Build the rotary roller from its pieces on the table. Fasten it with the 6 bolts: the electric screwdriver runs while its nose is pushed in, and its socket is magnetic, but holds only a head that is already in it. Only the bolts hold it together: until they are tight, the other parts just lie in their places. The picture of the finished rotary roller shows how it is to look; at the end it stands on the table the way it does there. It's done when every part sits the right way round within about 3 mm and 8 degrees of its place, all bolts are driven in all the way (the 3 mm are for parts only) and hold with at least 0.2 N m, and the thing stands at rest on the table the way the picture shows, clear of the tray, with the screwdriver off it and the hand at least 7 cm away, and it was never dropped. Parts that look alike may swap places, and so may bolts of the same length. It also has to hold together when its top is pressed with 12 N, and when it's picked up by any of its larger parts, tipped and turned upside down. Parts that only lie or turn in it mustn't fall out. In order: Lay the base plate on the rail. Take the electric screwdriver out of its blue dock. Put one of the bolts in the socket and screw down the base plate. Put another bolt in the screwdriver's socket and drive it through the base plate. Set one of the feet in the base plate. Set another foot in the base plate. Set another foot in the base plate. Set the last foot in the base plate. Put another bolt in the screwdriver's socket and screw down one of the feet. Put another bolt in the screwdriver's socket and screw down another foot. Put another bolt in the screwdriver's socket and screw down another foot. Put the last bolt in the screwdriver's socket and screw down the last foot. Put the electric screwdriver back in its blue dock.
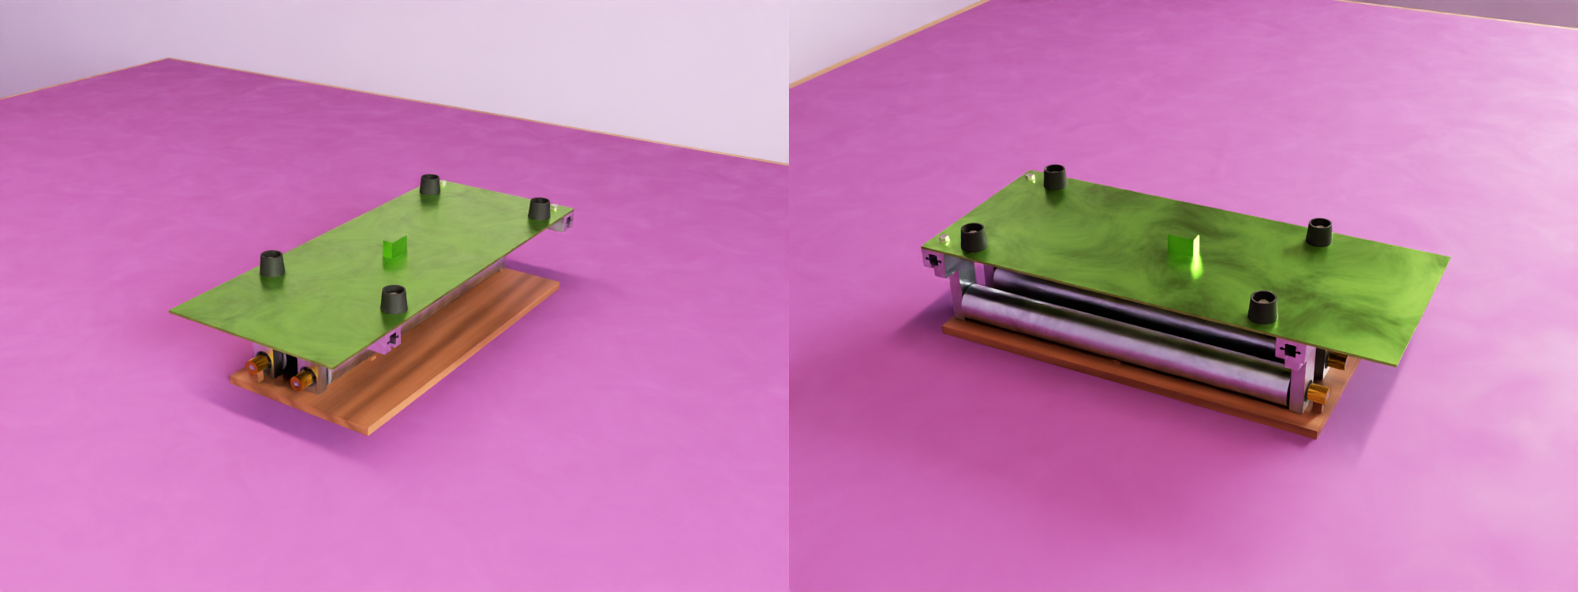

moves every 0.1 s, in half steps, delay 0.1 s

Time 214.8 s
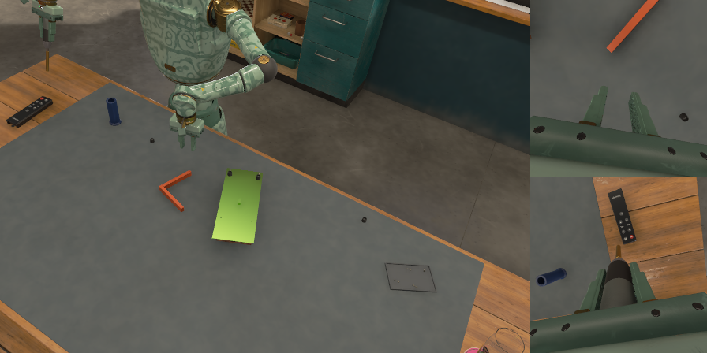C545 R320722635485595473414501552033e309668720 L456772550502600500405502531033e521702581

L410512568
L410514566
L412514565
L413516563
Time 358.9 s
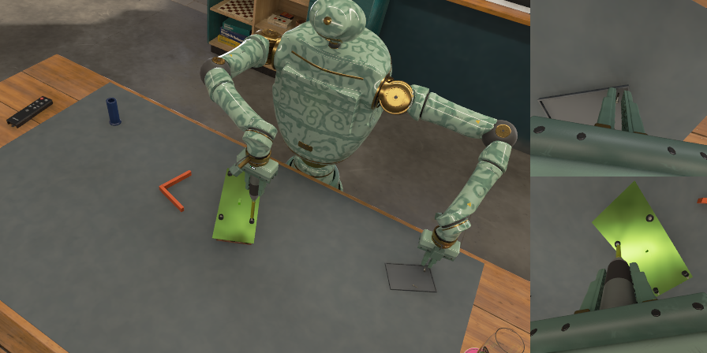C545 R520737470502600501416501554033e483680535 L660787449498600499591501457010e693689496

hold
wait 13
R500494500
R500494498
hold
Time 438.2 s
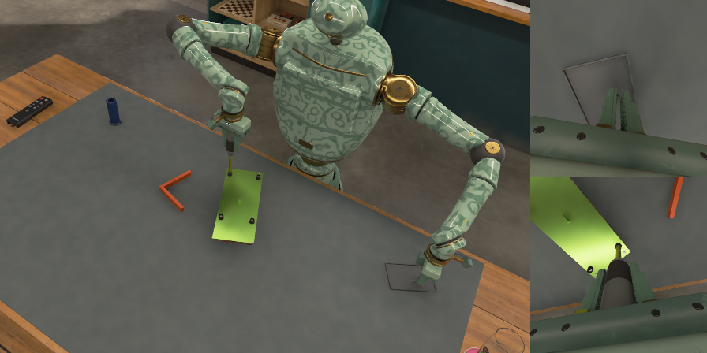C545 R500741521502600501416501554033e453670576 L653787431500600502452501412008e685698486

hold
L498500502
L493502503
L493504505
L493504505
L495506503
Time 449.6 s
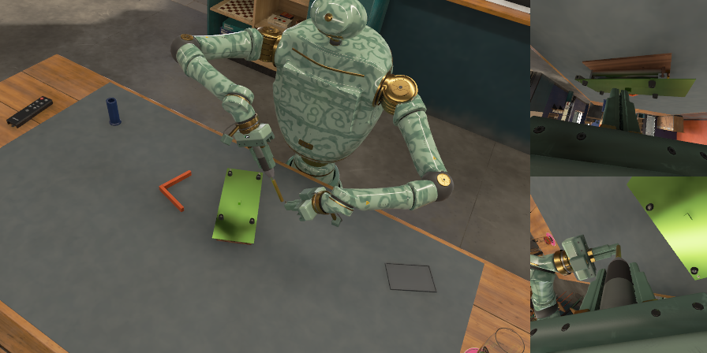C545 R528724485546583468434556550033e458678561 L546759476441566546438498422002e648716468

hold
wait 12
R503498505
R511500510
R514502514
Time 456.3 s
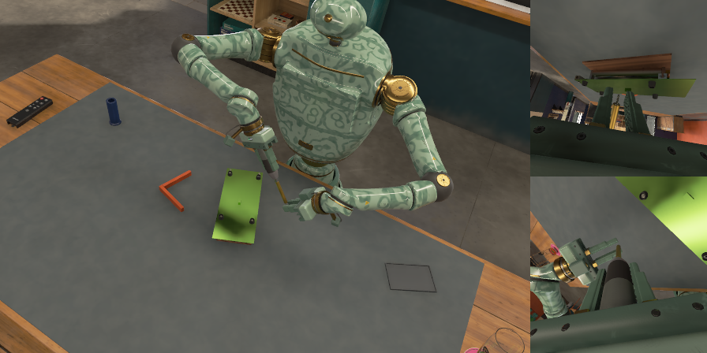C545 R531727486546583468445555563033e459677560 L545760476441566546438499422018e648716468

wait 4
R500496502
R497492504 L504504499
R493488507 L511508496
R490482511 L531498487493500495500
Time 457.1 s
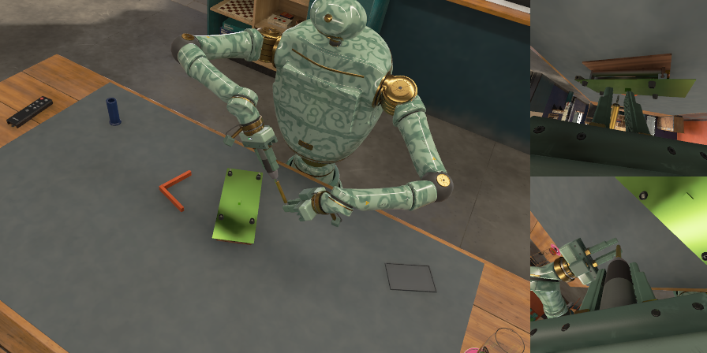C545 R531726486546583468445555563033e458677560 L546760476441566546438499422018e648716468

R488478514 L552480478484502485500
R488476524503496507500 L568462470479504478500
R486480538508492515500 L574452465476506474500
R486488550512490526500 L579446460472508471500
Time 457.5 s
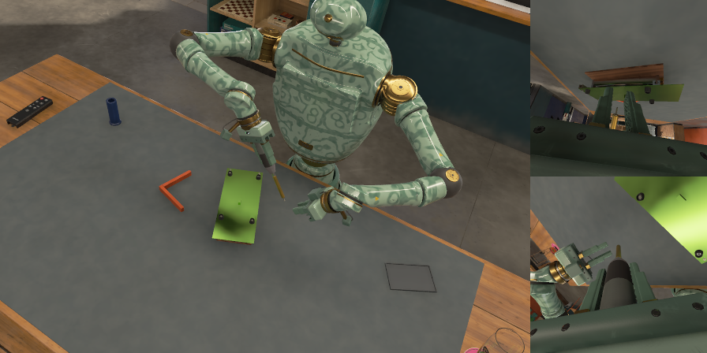C545 R528723489545584469444553563033e457674563 L555757471447575540437497423018e653710468

R488498559515486533500 L582448459472508471500
R492502563519484535500 L586450459475508470500
R491508565519484535500 L587450461475508468500
R491510565519484533500 L583450463475508470500
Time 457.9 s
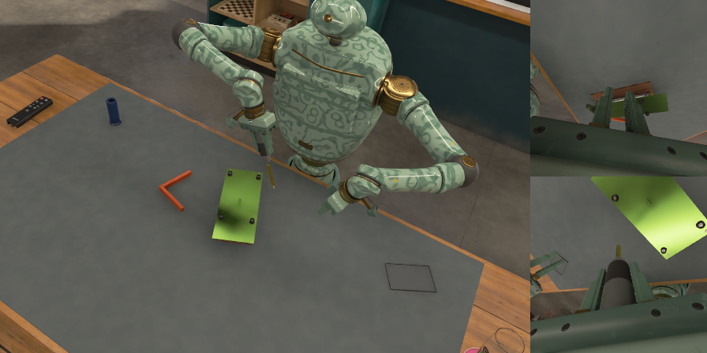C545 R526722500528594481429534562033e460665564 L572746463466590526432496427018e660699468

R492512563521484532500 L581448463475508470500
R495516554520486528500 L579452464477508470500
R496524540517488523500 L574454465479508470500
R496532528 L559464471482506475500
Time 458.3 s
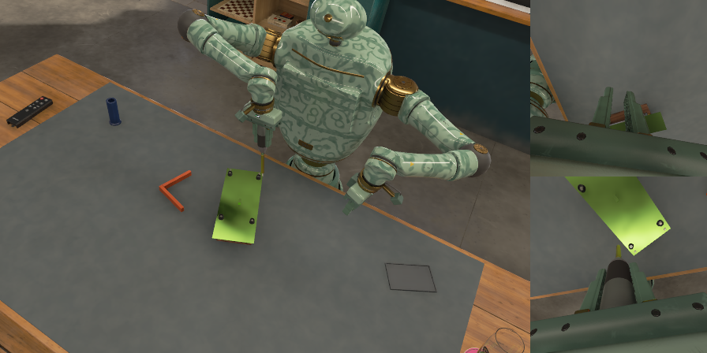C545 R525726512508600496418509556033e465657562 L589735454486598511428498431018e664690470

R495536517503498505500 L542472476487504482500
R496524512 L522484487494502489500
L509492495
hold
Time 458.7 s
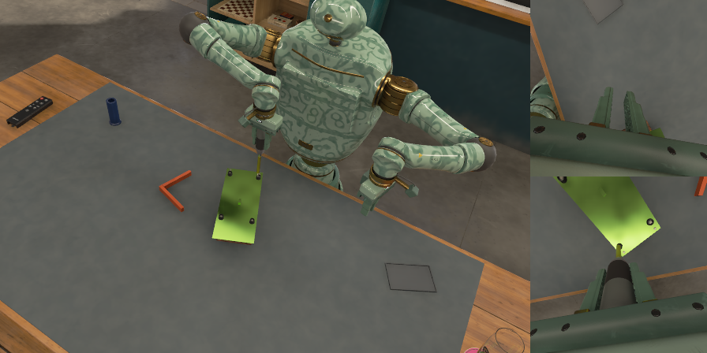C545 R524733516502600501416501554033e466658559 L599729449499600502426501433018e666686471

hold
hold
hold
hold
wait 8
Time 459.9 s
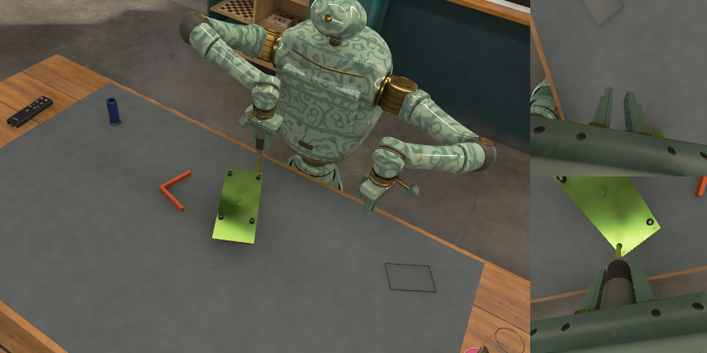C545 R524733516502600501416501554033e465658559 L599729449500600502426501433018e666686470

R502500502
R505506507
R506510511
R506510511
R505508509
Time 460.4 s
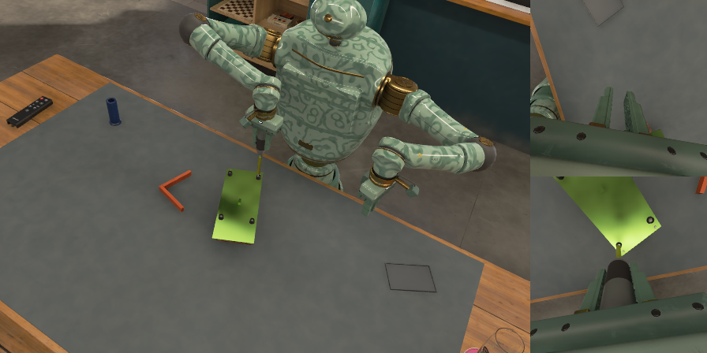C545 R525735518502600500416501554033e465659559 L599729449500600502426501433018e666686470

hold
R502502502
hold
R500500502
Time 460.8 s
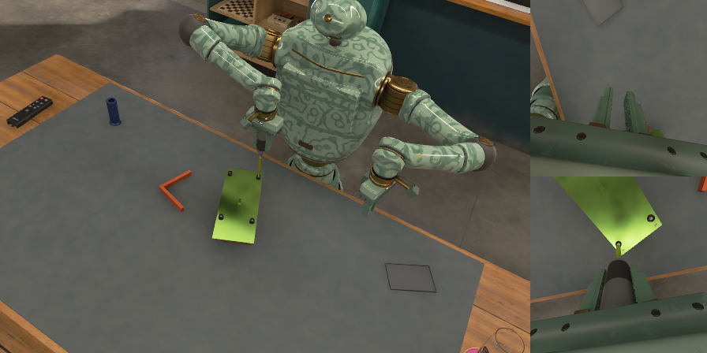C545 R525736519502600501416501554033e465660559 L599729449500600502426501433018e666686470

R500500502
R500502502
hold
R500500500
hold
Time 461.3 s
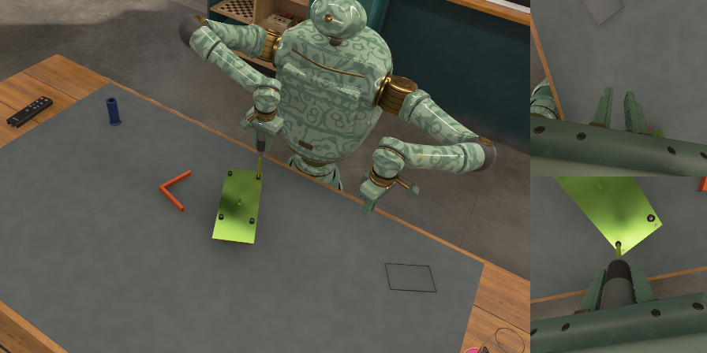C545 R525737519502600501416501554033e465660559 L599729449500600502426501433018e666686470

hold
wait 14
Re524454502
hold
hold
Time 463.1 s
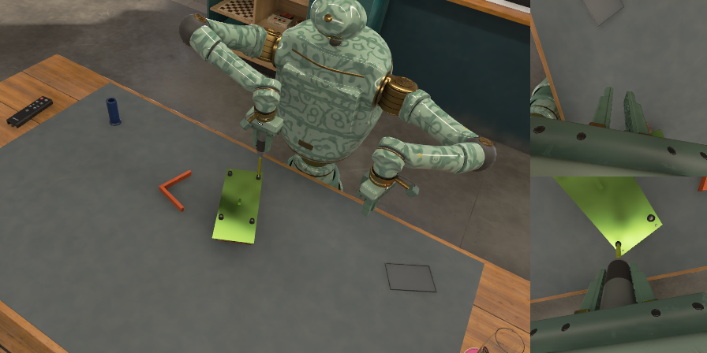C545 R525737519502600501416501554033e467657559 L599729449500600502426501433018e666686470

hold
hold
hold
hold
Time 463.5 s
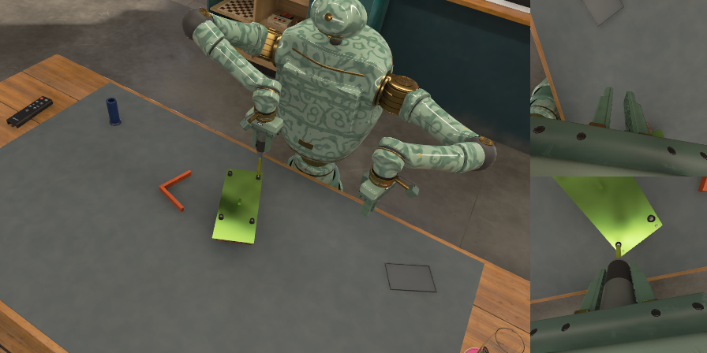C545 R525737518502600501416501554033e468654559 L599729449500600502426501433018e666686471

hold
hold
R502494502
R502492502
R502494502
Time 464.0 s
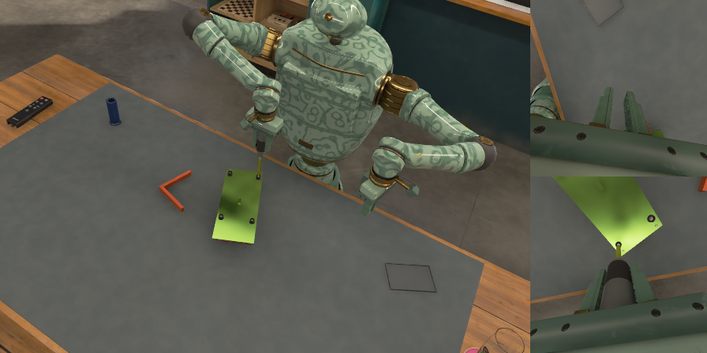C545 R525737519502600501416501554033e468654559 L599729449500600502426501433018e666686471

R500498502
R500502502
hold
R502500500
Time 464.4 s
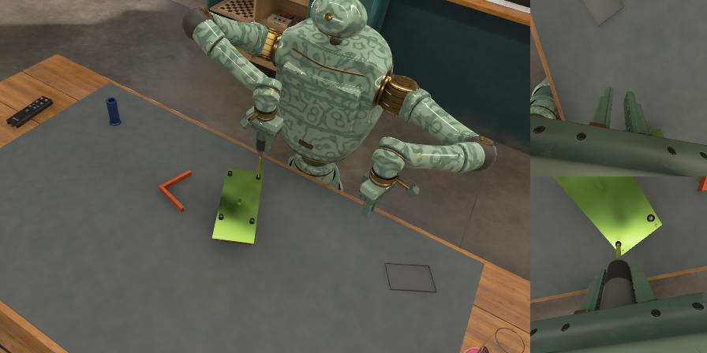C545 R525737519502600500416502554033e468654559 L599729449500600502426501433018e666686471

R502500502
hold
R500500502
R500500500
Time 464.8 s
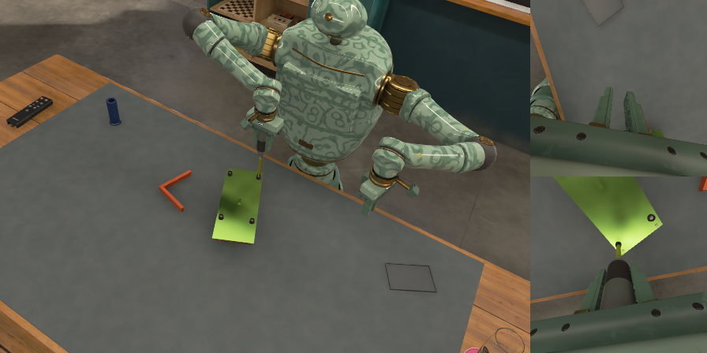C545 R525737519502600500416501554033e468654559 L599729449500600502426501433018e666686471

R500500500
R500500500
R500500502
R500500502
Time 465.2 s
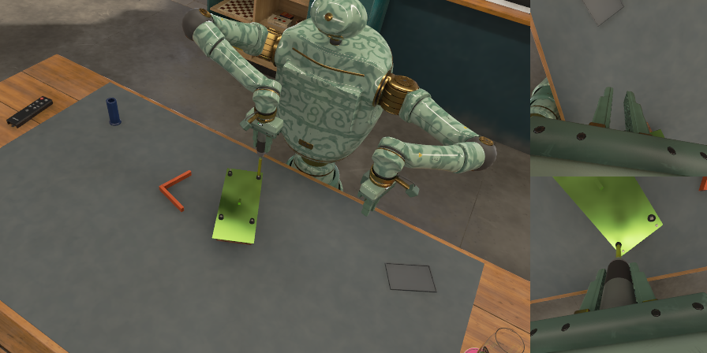C545 R525738519502600501416502554033e468655559 L599729449500600502426501433018e666686471

R502500502
R502500500
R500502500
hold
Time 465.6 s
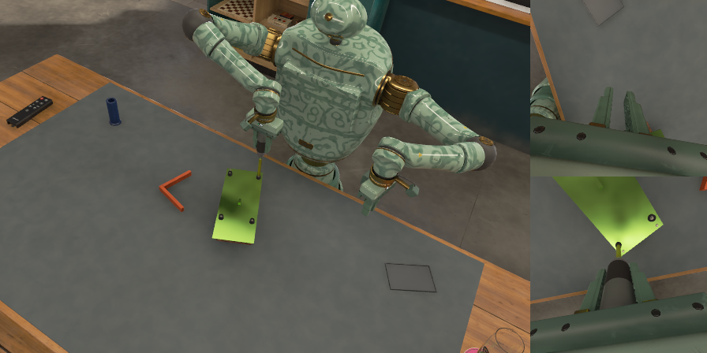C545 R525738519502600501416501554033e468655558 L599729449500600502426501433018e666686471

hold
R502500502
hold
hold
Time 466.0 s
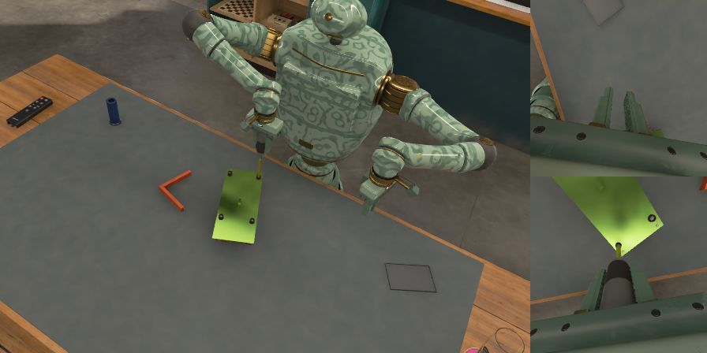C545 R525738519502600500416501554033e468655558 L599729449500600502426501433018e666686471

hold
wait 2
Re514478500
hold
hold
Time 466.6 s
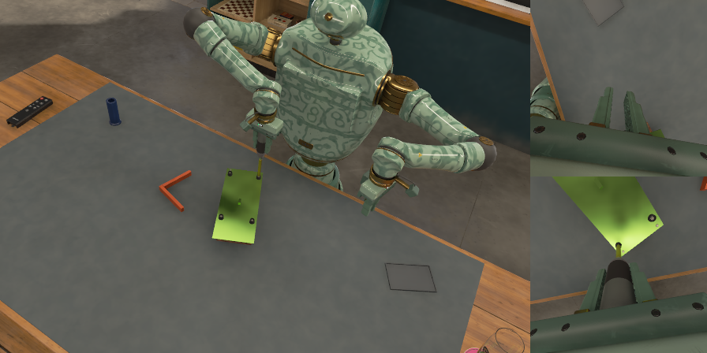C545 R525738519502600500416502554033e469653558 L599729449500600502426501433018e666685471

hold
hold
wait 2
R500500500
hold
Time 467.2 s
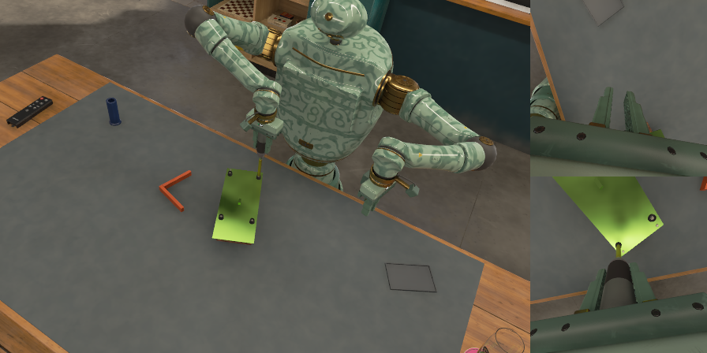C545 R525738519502600500416501554033e470652558 L599729449500600502426501433018e666685471

hold
R500500500
R498500500
R498498498
R498500498
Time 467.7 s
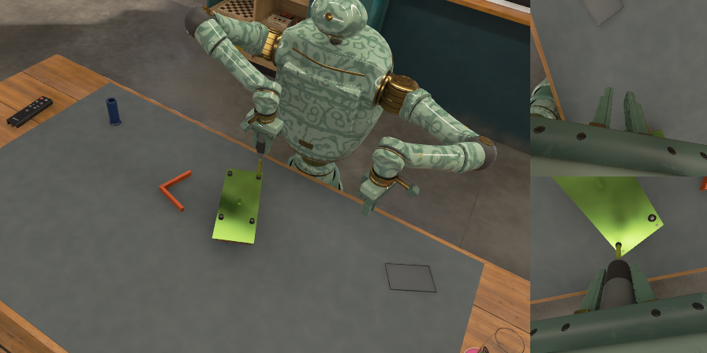C545 R525738519502600501416501554033e470652558 L599729449500600502426501433018e666685471

R498500498
hold
R498498498
R496498497
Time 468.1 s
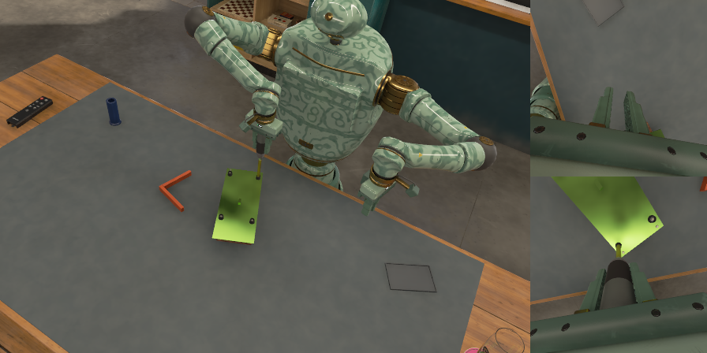C545 R525739518502600501416501554033e470653558 L599729449500600502426501433018e666685471

R496500497
hold
hold
hold
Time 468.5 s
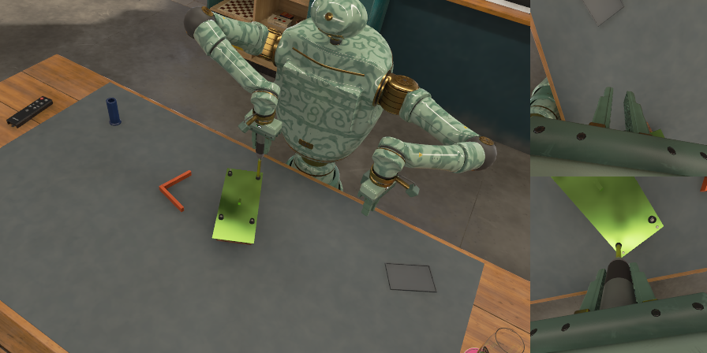C545 R524739518503600501416502554033e469653558 L599729449500600502426501433018e666685471

hold
hold
hold
Re508488499
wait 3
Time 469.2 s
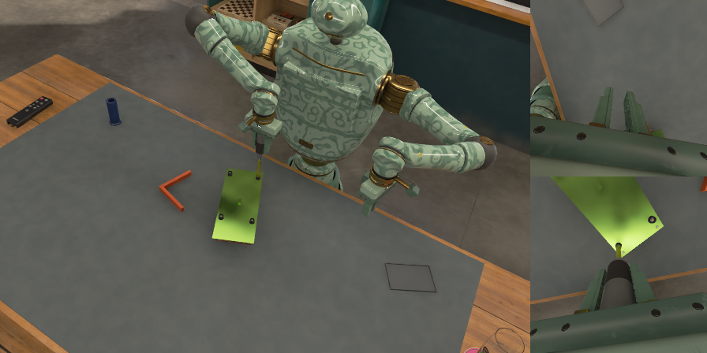C545 R524739518503600501416502554033e470652558 L599729449500600502426501433018e666685471

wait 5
R500502500
R503504505
hold
R503504505
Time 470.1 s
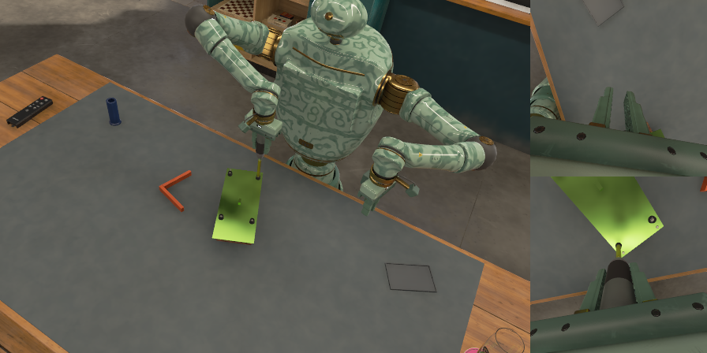C545 R525739518502600501416502554033e470652558 L599729449500600502426501433018e666685471

R502506502
hold
hold
R500506500
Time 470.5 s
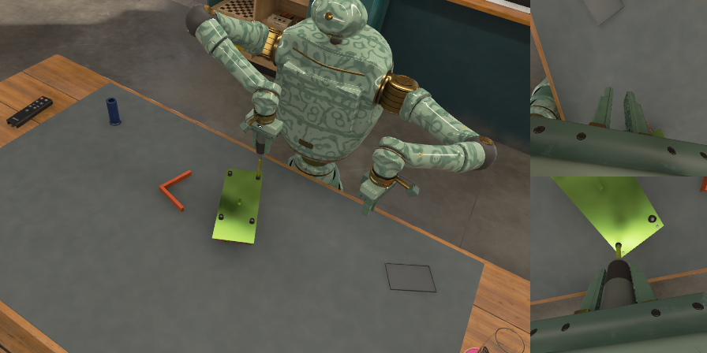C545 R525739518502600501416501554033e471652558 L599729449500600502426501433018e666685471

hold
hold
hold
hold
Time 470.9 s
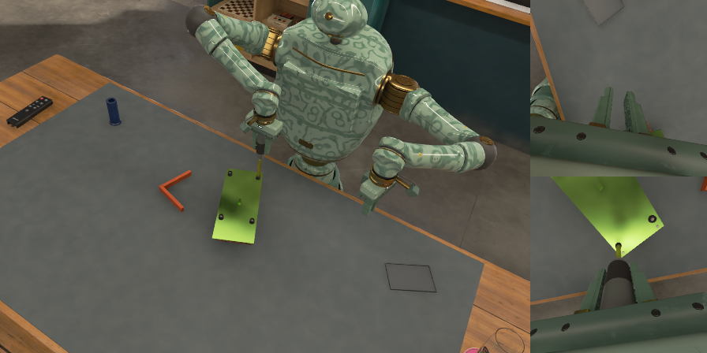C545 R525739518502600501416501554033e471652558 L599729449500600502426501433018e666685471

hold
hold
R502506502
hold
